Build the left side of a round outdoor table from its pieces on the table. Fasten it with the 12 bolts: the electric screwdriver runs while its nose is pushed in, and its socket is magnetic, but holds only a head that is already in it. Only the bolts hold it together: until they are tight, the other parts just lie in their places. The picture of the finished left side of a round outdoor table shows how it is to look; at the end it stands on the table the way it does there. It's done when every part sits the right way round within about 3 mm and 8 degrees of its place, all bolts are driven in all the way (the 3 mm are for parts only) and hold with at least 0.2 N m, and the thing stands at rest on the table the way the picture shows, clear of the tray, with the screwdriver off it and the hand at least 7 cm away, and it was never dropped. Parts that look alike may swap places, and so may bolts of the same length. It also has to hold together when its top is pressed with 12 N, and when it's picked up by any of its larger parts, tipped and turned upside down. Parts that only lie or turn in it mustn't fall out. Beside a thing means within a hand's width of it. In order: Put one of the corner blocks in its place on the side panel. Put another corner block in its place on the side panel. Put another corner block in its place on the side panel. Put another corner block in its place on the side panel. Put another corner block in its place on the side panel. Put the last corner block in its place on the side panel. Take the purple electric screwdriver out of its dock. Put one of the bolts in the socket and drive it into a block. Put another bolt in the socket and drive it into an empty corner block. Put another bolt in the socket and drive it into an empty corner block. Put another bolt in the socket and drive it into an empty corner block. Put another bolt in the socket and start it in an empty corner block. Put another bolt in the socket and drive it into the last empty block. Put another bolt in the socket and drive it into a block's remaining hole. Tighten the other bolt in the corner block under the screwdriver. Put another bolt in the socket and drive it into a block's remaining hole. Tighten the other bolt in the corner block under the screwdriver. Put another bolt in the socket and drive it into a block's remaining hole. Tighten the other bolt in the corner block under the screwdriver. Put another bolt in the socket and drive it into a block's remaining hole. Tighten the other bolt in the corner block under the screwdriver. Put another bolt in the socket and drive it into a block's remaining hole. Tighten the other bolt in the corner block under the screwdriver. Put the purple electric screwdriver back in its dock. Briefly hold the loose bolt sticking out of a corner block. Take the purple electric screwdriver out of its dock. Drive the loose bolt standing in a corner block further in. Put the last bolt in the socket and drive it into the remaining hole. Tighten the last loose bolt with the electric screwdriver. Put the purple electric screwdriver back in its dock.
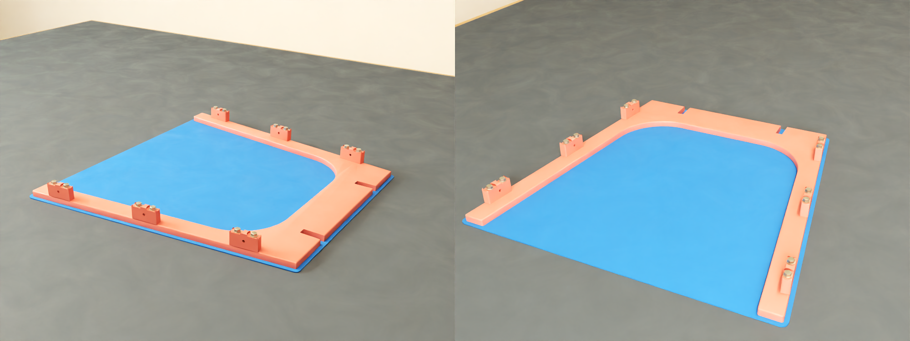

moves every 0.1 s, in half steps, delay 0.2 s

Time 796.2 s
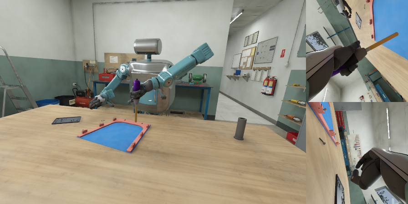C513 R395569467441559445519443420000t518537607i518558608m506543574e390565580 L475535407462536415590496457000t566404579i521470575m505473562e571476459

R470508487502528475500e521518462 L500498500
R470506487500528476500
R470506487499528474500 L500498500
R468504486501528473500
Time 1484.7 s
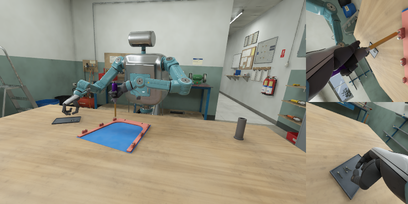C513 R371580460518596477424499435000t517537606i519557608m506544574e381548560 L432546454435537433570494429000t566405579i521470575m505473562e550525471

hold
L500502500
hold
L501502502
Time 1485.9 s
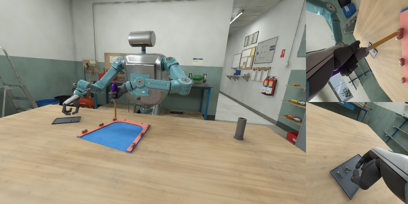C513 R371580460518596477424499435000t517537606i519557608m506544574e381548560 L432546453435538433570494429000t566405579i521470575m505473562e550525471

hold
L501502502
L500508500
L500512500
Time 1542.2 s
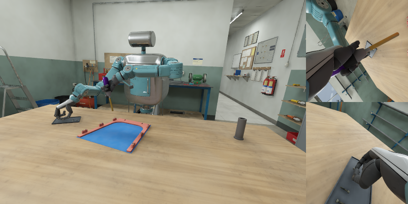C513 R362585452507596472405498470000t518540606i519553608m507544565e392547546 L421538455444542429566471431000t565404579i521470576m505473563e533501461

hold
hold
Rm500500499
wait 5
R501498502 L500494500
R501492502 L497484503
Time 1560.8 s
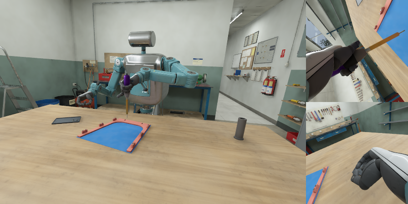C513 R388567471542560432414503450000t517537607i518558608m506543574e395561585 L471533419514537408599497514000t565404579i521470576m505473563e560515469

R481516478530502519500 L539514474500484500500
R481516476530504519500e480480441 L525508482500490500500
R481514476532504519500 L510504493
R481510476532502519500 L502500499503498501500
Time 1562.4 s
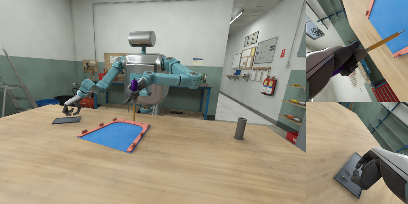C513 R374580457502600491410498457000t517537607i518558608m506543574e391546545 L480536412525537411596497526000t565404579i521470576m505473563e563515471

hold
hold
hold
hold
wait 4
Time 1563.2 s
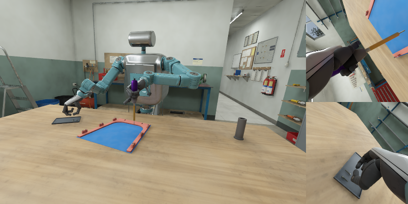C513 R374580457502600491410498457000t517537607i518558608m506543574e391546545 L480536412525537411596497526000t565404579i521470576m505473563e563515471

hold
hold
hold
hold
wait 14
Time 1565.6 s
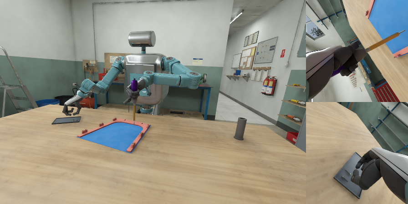C513 R374580457502600491410498457000t517537607i518558608m506543574e391546545 L480536412525537411596497526000t565404579i521470576m505473563e563515471

hold
hold
hold
hold
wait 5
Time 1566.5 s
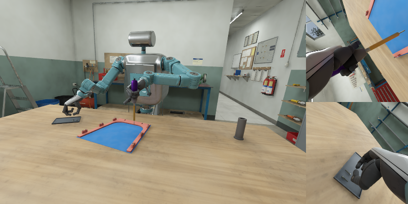C513 R374580457502600491410498457000t517537607i518558608m506543574e391546545 L480536412525537411596497526000t565404579i521470576m505473563e563515471

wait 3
L502498499
L505500498
L510500493
L518502486
L526504480
L533506475
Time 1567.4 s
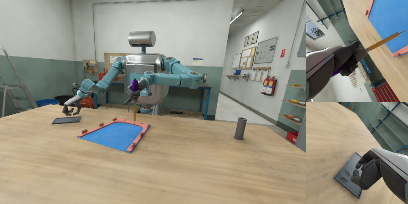C513 R374580457502600491410498457000t517537607i518558608m506543574e391546545 L482536411525537410597497526000t565404579i521470576m505473563e565515471

L536508473e528486509
L534510474
L527510477
L518510486
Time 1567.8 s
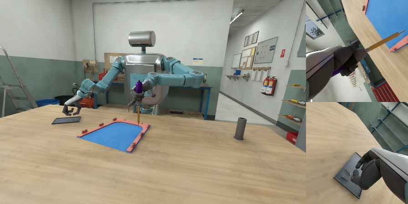C513 R374580457502600491410498457000t517537607i518558608m506543574e391546545 L489538405525537411596497526000t565404579i521470576m505473563e570513473

L514510492
L507508497500500500500
L502504499
L498502501
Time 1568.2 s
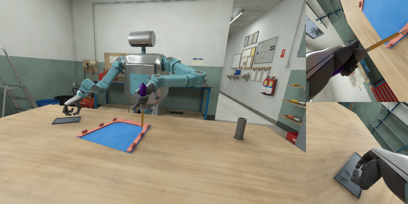C513 R374580457502600491410498457000t517537607i518558608m506543574e391546545 L493541402525537411596497526000t565404579i521470576m505473563e572513474

hold
hold
hold
hold
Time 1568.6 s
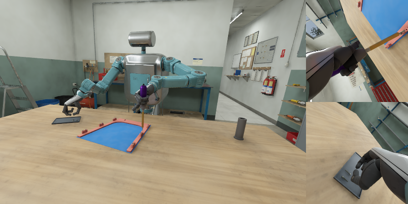C513 R374580457502600491410498457000t517537607i518558608m506543574e391546545 L493541402525536410596497526000t565404579i521470576m505473563e572513474

hold
hold
hold
hold
hold
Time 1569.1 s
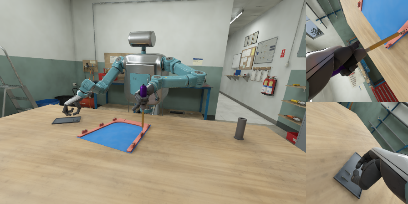C513 R374580457502600491410498457000t517537607i518558608m506543574e391546545 L493541402525536410596497526000t565404579i521470576m505473563e572513474

hold
hold
hold
hold
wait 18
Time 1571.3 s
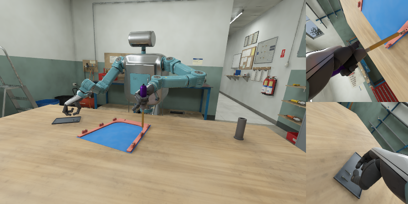C513 R374580457502600491410498457000t517537607i518558608m506543574e391546545 L493541402525536410596497526000t565404579i521470576m505473563e572513474

hold
hold
hold
hold
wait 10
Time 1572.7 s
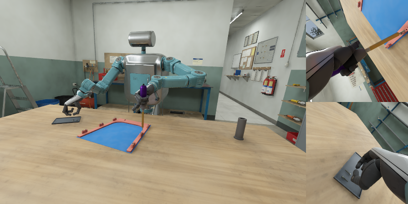C513 R374580457502600491410498457000t517537607i518558608m506543574e391546545 L493541402525536410596497526000t565404579i521470576m505473563e572513474

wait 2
L500500500
L499502498
L499506498
hold
L500504500501500502500
hold
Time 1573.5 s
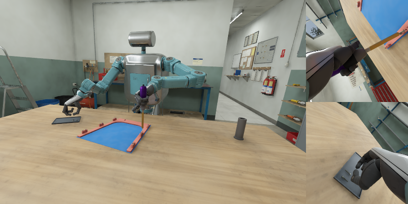C513 R374580457502600491410498457000t517537607i518558608m506543574e391546545 L493542402525536410596497526000t565404579i521470576m505473563e571514474

hold
L498500501
hold
L501502502
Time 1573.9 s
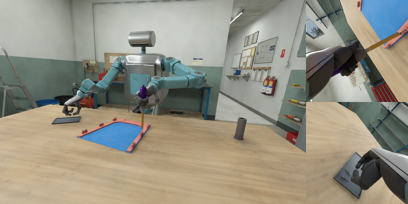C513 R374580457502600491410498457000t517537607i518558608m506543574e391546545 L493543402525536410597498526000t565404579i521470576m505473563e571514474

hold
L500500500
L500502500
hold
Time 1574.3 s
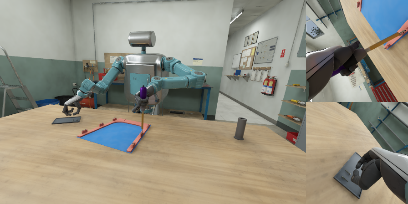C513 R374580457502600491410498457000t517537607i518558608m506543574e391546545 L493543402525536410597498526000t565404579i521470576m505473563e571514475

L500498500
L500498500
hold
hold
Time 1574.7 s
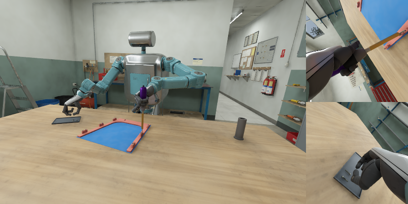C513 R374580457502600491410498457000t517537607i518558608m506543574e391546545 L493543402525537410597498526000t565404579i521470576m505473563e571514474

hold
hold
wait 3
L501498502
L503496501
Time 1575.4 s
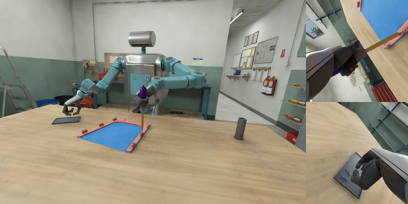C513 R374580457502600491410498457000t517537607i518558608m506543574e391546545 L493543402525536410597498526000t565404579i521470576m505473563e571514475

L503496501
hold
hold
L501500502
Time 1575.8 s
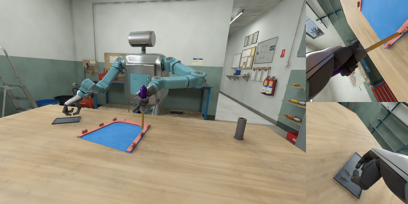C513 R374580457502600491410498457000t517537607i518558608m506543574e391546545 L493543402525536410597498526000t565404579i521470576m505473563e572514475

hold
L500502500
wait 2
L500500500
hold
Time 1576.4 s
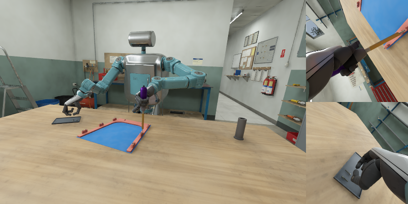C513 R374580457502600491410498457000t517537607i518558608m506543574e391546545 L493543402525536410597498526000t565404579i521470576m505473563e572514475

L501500502
L501500502
L501502502
L500506500
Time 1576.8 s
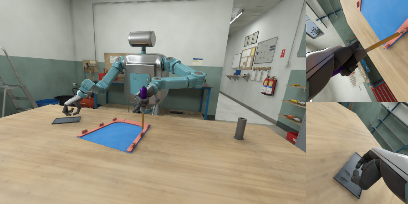C513 R374580457502600491410498457000t517537607i518558608m506543574e391546545 L493544402525536410597498526000t565404579i521470576m505473563e572514475

L500508500
L498508501
L497506503
L496504502
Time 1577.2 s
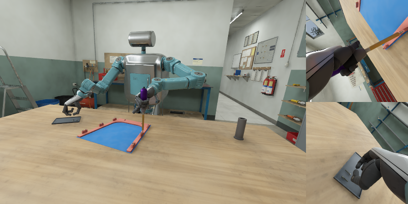C513 R374580457502600491410498457000t517537607i518558608m506543574e391546545 L493545402525536410596498526000t565404579i521470576m505473563e572515475

L498502501
L498502501
hold
L500502500
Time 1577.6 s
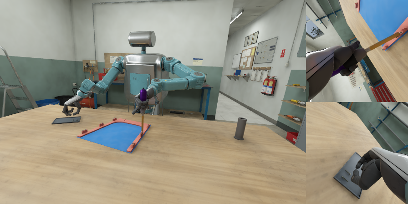C513 R374580457502600491410498457000t517537607i518558608m506543574e391546545 L493546402525536410597498526000t565404579i521470576m505473563e571516475

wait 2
L501502502
hold
L500498500
L500498500
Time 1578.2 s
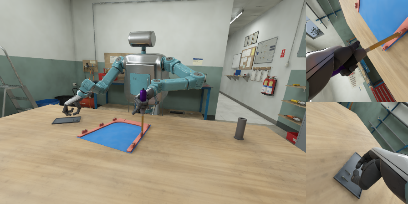C513 R374580457502600491410498457000t517537607i518558608m506543574e391546545 L493547402525536410597498526000t565404579i521470576m505473563e571516475

hold
hold
hold
hold
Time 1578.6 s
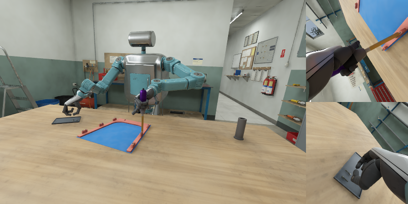C513 R374580457502600491410498457000t517537607i518558608m506543574e391546545 L493547402525536410597498526000t565404579i521470576m505473563e571516475

hold
hold
L500502500
L500506500
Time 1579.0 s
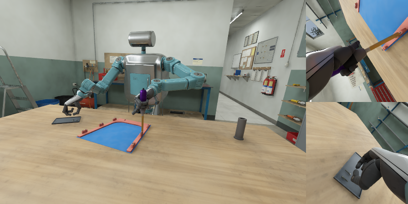C513 R374580457502600491410498457000t517537607i518558608m506543574e391546545 L493546402525536410597498526000t565404579i521470576m505473563e571516475

L500512500
L500514500
L502512499
L502512499
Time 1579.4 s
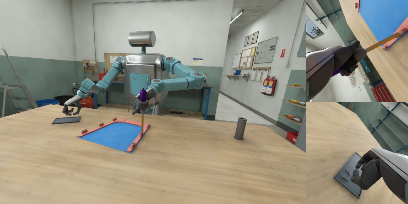C513 R374580457502600491410498457000t517537607i518558608m506543574e391546545 L493547402525536410597498526000t565404579i521470576m505473563e571516475

hold
L501510502
L501512502
L499512503
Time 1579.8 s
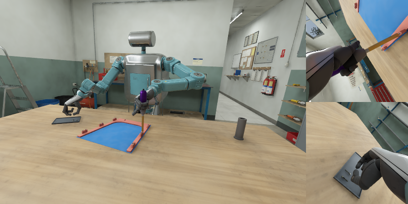C513 R374580458502600491410498457000t517537607i518558608m506543574e391546545 L493548402525537410597498526000t565404579i521470576m505473563e571516475

hold
L498512501
L500512500
hold
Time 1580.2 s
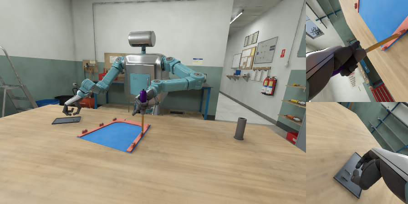C513 R374580458502600491410498457000t517537607i518558608m506543574e391546545 L493548402525537410597498526000t565404579i521470576m505473563e571517475

L502512499
hold
L503512501
hold
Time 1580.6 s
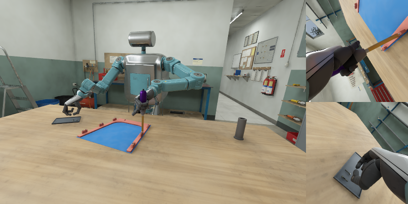C513 R374580458502600491410498457000t517537607i518558608m506543574e391546545 L493548401525537411597498526000t565404579i521470576m505473563e571517475

hold
L502514504
hold
L499512503
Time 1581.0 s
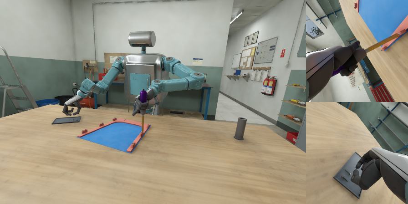C513 R374580458502600491410498457000t517537607i518558608m506543574e391546545 L493548402525537411597498526000t565404579i521470576m505473563e571517475

hold
hold
L499512503
hold
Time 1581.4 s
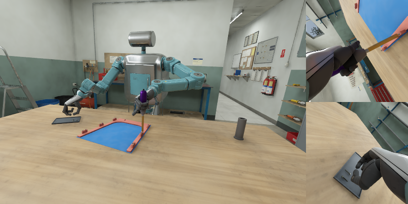C513 R374580457502600491410498457000t517537607i518558608m506543574e391546545 L493548402525537411597498526000t565404579i521470576m505473563e571517475

L498514501
hold
hold
hold
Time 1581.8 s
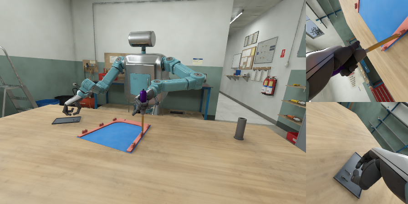C513 R374580458502600491410498457000t517537607i518558608m506543574e391546545 L493548402525537410597498526000t565404579i521470576m505473562e571517475

hold
Le487594545
hold
L509514500
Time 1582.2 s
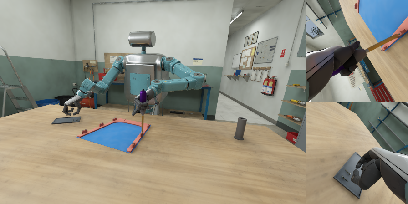C513 R374580458502600491410498457000t517537607i518558608m506543574e391546545 L492548402525537410597498526000t565404579i521471576m505473563e570521477

hold
hold
hold
hold
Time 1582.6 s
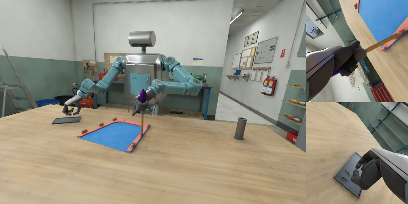C513 R374580458502600491410498457000t517537607i518558608m506543574e391545545 L492548402525537411597498526000t565404579i521471576m505473562e569528480

hold
hold
hold
hold
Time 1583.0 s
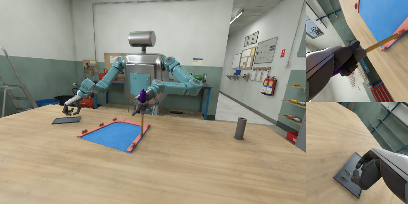C513 R374580457502600491410498457000t517537607i518558608m506543574e391545545 L492548402525537411597498526000t565404579i521471576m505473562e569528480

hold
hold
hold
hold
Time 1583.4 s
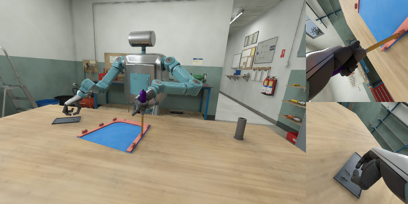C513 R374580457502600491410498457000t517537607i518558608m506543574e391545545 L492548402525537411597498526000t565404579i521471576m505473562e569528480

hold
hold
L498510501
L498512501
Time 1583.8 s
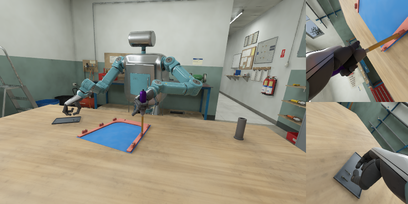C513 R374580457502600491410498457000t517537607i518558608m506543574e391545545 L492548402525537411597498526000t565404579i521471576m505473562e569528480

hold
L498512501
L500512500
hold
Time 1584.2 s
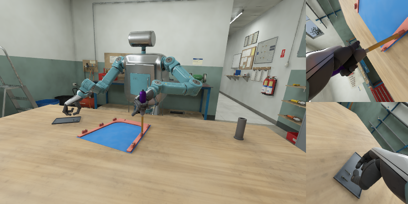C513 R374580457502600491410498457000t517537607i518558608m506543574e391545545 L492549402525537411597498526000t565404579i521471576m505473562e569528480

L503512501
L503512501
hold
L501512502
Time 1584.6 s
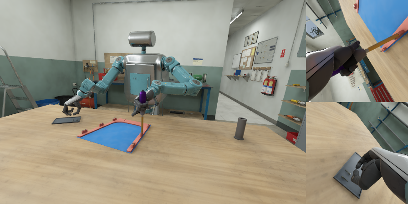C513 R374580458502600491410498457000t517537607i518558608m506543574e391545545 L492549402525537411597498526000t565404579i521471576m505473562e569528481

L499512503
L499512503
hold
L498512501
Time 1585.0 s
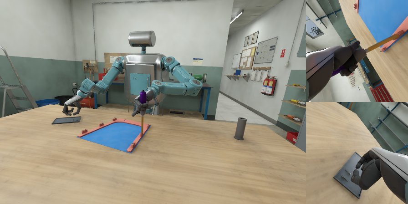C513 R374580458502600491410498457000t517537607i518558608m506543574e391545545 L492549402525537411597498526000t565404579i521471576m505473562e569528481

L496512502
L496512502
L498512501
hold
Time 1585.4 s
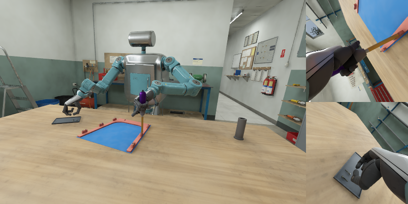C513 R374580458502600491410498457000t517537607i518558608m506543574e392545545 L492549402525537411597498526000t565404579i521471576m505473562e569529481

L499512498
hold
L502512499
hold
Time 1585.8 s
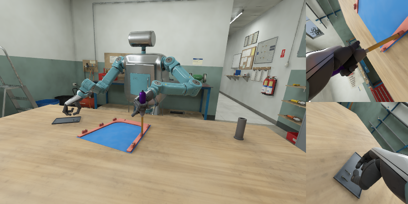C513 R374580458502600491410498457000t517537607i518558608m506543574e391545545 L492549402525537411597498526000t565404579i521471576m505473562e569529480

L503512501
hold
L502512499
hold
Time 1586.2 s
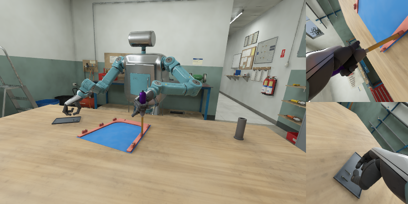C513 R374580458502600491410498457000t517537607i518558608m506543574e391545545 L492550402525537411597498526000t565404579i521471576m505473562e569529481

hold
hold
Le483558531
hold
